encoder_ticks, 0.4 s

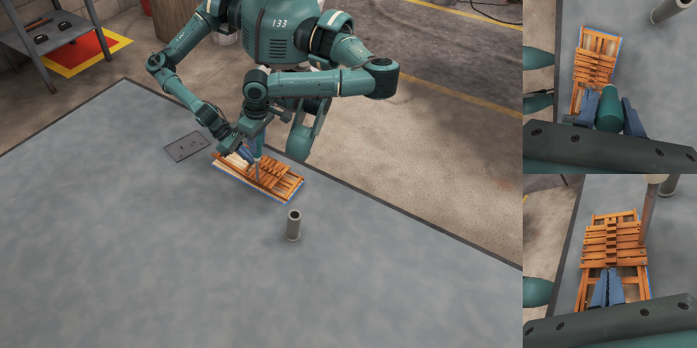R joints 62 19 -86 95 -91 45 -35, 377 128 809, -13 72 -68, 98 17 -1, 2. L joints 111 46 -105 109 -77 86 -30, 431 191 961, -1 1 -100, 100 1 -1, 34. Torso joints 338. Base. Camera 1038 621 1704, -53 -37 -76, -57 82 0
2753,2259,1071,3126,1008,2563,1651,2,3306,2572,851,3284,1174,3021,1708,34,338,0,0,2048

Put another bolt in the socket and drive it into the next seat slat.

2752,2258,1069,3122,1006,2565,1650,0,3298,2574,848,3286,1167,3012,1708,0,338,0,0,2048
